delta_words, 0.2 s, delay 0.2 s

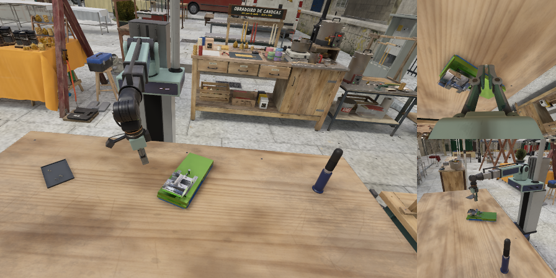R -213 567 644, 14 99 8, -40 -2 92, 6. Base. Camera 686, 4 57 82, 100 -8 0

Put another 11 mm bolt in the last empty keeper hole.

R right 118 down 1 near 1 tipnear 7 ccw 8 tipleft 13 close 6
